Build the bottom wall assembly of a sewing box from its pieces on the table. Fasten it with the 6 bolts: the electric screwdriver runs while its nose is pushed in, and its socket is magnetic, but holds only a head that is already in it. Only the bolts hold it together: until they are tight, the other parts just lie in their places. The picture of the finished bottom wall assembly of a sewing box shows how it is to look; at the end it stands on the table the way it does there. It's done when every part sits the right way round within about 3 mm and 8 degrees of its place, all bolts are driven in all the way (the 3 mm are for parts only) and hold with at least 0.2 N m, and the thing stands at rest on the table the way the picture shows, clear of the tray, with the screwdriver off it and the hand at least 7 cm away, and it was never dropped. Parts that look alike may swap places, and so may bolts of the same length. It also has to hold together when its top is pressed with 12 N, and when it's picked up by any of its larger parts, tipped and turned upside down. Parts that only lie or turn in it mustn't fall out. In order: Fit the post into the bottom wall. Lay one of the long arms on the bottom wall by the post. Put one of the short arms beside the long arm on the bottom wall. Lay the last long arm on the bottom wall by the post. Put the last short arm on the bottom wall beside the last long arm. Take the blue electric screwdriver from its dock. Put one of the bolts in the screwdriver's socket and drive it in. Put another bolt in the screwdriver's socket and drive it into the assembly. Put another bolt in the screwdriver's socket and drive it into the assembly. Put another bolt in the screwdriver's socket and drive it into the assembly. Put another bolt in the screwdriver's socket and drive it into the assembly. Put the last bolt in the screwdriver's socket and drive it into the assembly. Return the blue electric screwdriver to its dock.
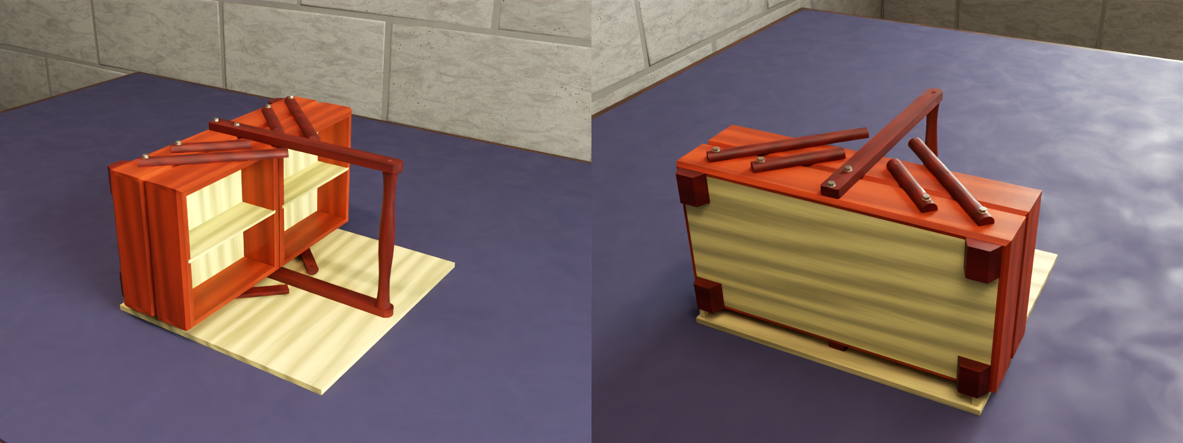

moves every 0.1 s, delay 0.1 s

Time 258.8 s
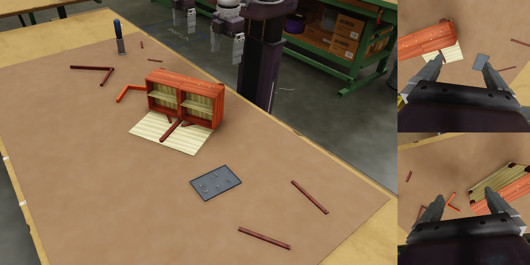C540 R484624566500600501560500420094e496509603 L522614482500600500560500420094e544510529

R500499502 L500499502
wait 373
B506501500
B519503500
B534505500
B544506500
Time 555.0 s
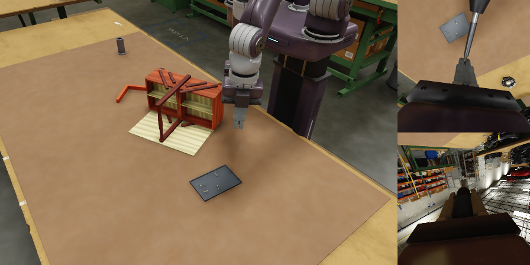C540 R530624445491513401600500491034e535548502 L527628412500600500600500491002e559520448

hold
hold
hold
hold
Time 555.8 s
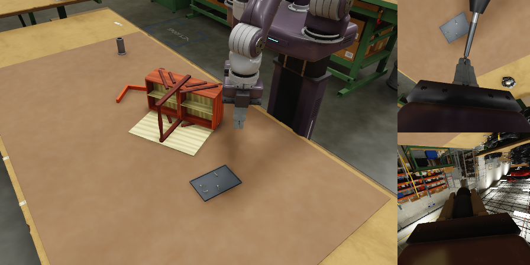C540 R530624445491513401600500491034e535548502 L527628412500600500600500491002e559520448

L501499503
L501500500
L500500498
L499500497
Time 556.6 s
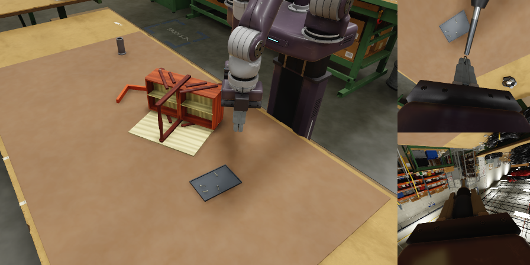C540 R530624444491513401600500491034e535548502 L526629410500600501600500491002e558521446

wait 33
L501499502
L501499503
L501498504
L501498507
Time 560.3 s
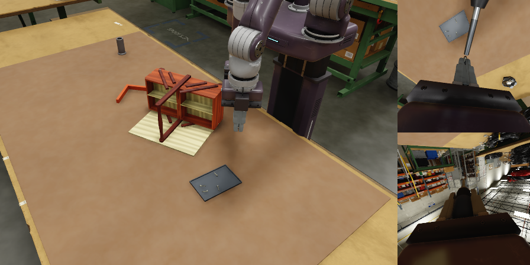C540 R530624444491513401600500491034e535548502 L526629410500600501600500491002e558521446

L501498508
L501498508
L501498509
L501498508
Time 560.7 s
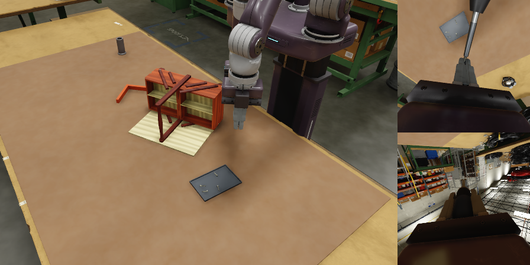C540 R530624444491513401600500491034e535548502 L526628412500600500600500491002e558520448

L502499507
L502499506
hold
hold
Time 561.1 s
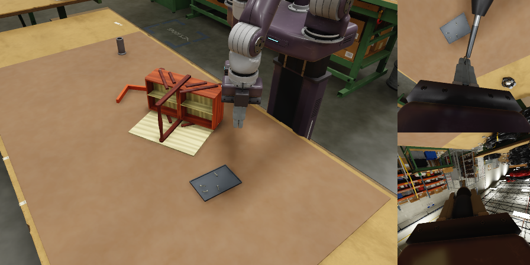C540 R530624444493514401600500493034e535548502 L526628413500600500600500491002e559519448

hold
L503500502
L503500501
hold
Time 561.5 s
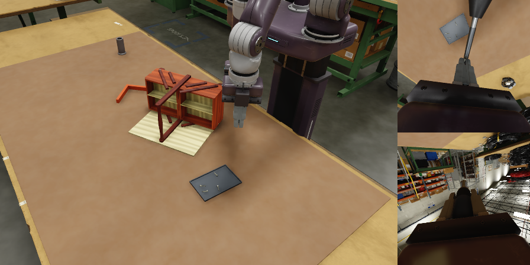C540 R530624444492515401600500492034e535547502 L527628413500600501600500491002e559519448

hold
hold
hold
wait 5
L501501501
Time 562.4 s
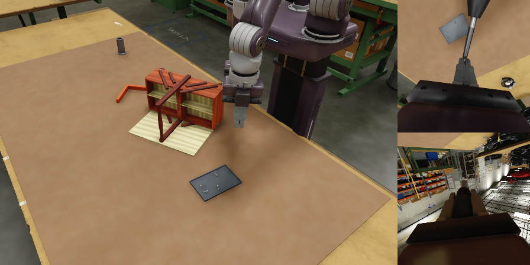C540 R530624444491515402600500491034e535547502 L527628413500600501600500491002e559519448

L501501498
L500501495
L498501494
L498501495
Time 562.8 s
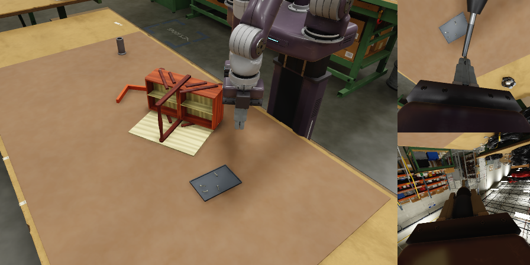C540 R529624444490514402600500490034e535547502 L527628411501600501600500491002e558521447

hold
hold
hold
hold
hold
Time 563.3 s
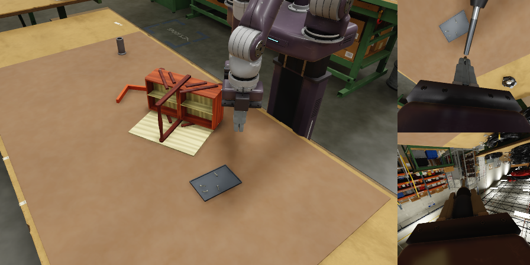C540 R530624444491513401600500491034e535548502 L527629410500600501600500491002e558521446

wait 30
L500499502
L500499503
L500499505
L500498507
L501498507
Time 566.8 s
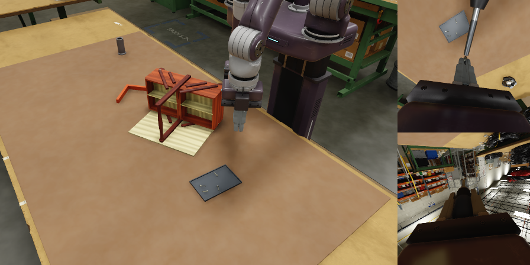C540 R530624444491513401600500491034e535548502 L526629411500600501600500491002e558521447

L502498508
L502498508
L501498508
L501499507
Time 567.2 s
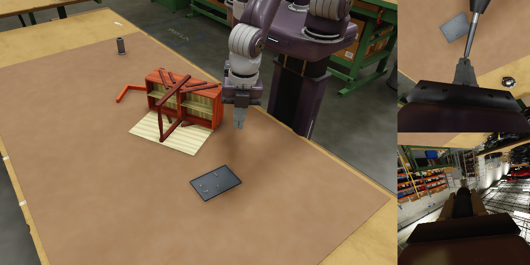C540 R530624445491513401600500491034e535548502 L526628412500600500600500491002e559520448

L502499506
L502499506
hold
L502499505
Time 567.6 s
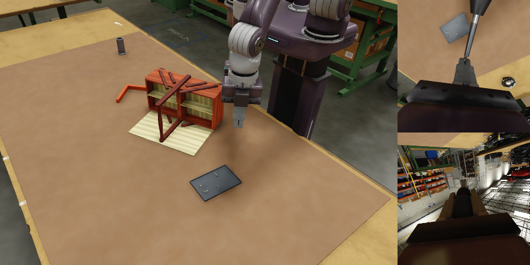C540 R530624445491513401600500491034e535548502 L526628413500600500600500491002e558520448

L503500502
L503500500
hold
hold
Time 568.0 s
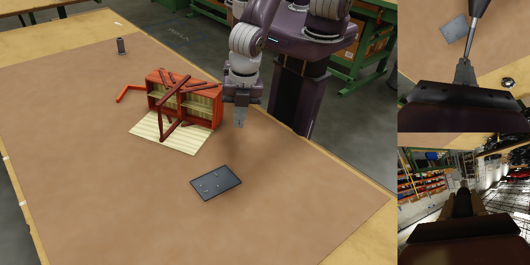C540 R530624444491515401600500491034e535547502 L527628413500600501600500491002e559520448

hold
hold
hold
hold
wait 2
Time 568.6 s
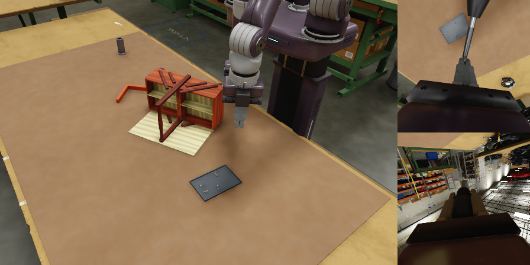C540 R530624444491515402600500491034e535547502 L527628413500600501600500491002e559519448

hold
L500501500
L500501497
L499501495
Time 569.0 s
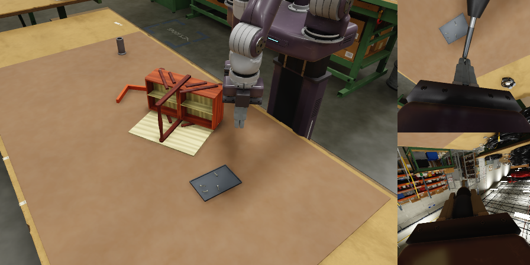C540 R530624444491515402600500491034e535547502 L527628413500600501600500491002e559520448

L498502494
L498501497
L499499499
hold
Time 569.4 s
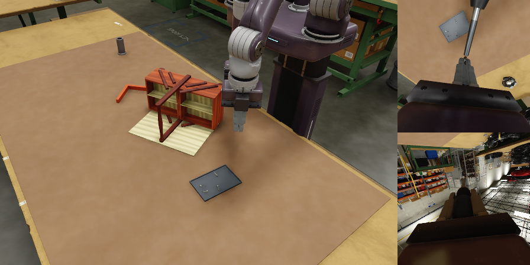C540 R530624444491513401600500491034e535548502 L526629410500600501600500491002e558521446

hold
hold
hold
hold
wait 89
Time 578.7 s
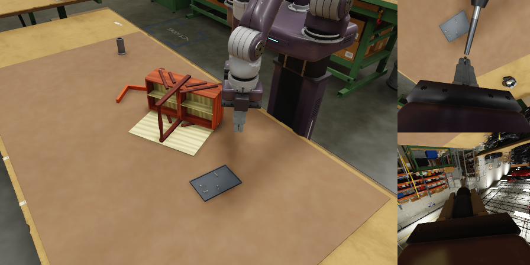C540 R530624444491513401600500491034e535548502 L526629410500600501600500491002e558521446

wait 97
L500500501
L500501499
L501501498
L501501499
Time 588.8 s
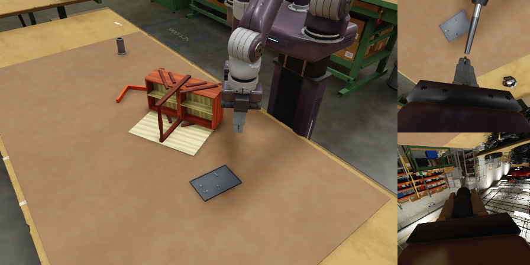C540 R530624444491513401600500491034e535548502 L526629409500600501600500491002e558522446

L500500503
L500499507
L501498509
L501498509
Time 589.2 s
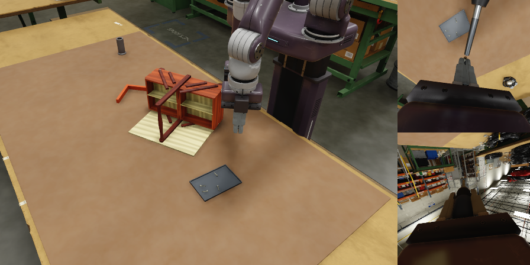C540 R530624444491513401600500491034e535548502 L526630410500600501600500491002e558522446

L501498508
L501498508
L502499509
L501499508
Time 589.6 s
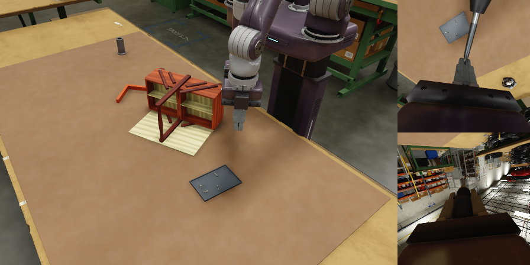C540 R530624445491513401600500491034e535548502 L527629413500600500600500491002e558520448

hold
L500498505
hold
hold
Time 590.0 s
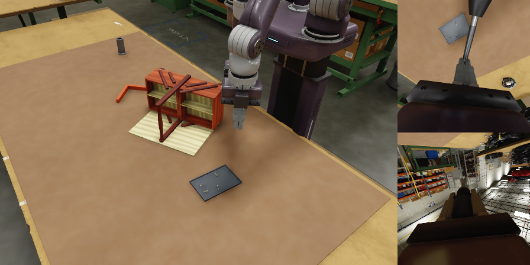C540 R530624445490513401600500490034e535548502 L527629413500600500600500491002e558520448

L502499502
L502499501
L502499501
hold
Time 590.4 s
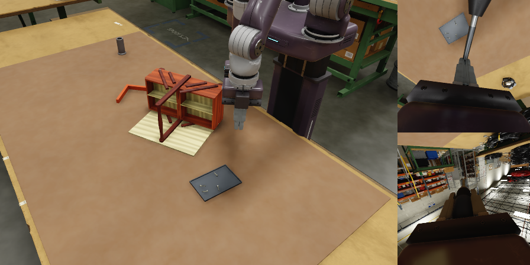C540 R530624444491514401600500491034e535548502 L527629413500600500600500491001e558520448

hold
hold
hold
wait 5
L501499503501500500514
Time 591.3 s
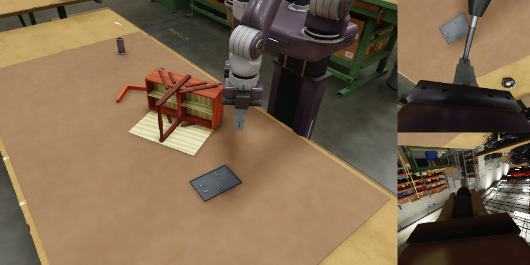C540 R530624444491514401600500491034e535548502 L527629413500600501600500491001e558520448

L501499503501500500513
hold
hold
hold
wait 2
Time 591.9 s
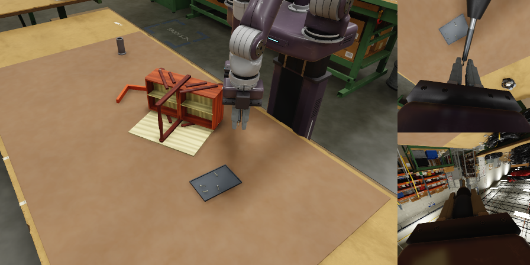C540 R530624444491513401600500491034e535548502 L527629413500600502600500491014e558520447

hold
hold
hold
hold
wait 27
